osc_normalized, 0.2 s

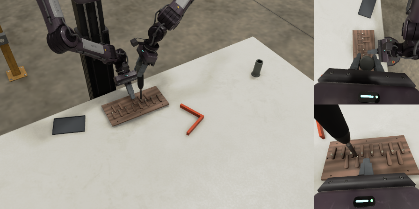R 359 9 36, 71 -3 -70, -4 -100 0, 0. L 388 35 213, -7 -44 -90, -99 16 0, 34. Base. Camera 1350 -427 1148, -59 34 -74, 50 86 0

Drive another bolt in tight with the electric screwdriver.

[0.000, 0.000, 0.000, 0.000, 0.000, 0.000, 1.00, 0.000, 0.000, -0.006, 0.000, 0.000, 0.000, 1.00, 0.000, 0.000, 0.000]
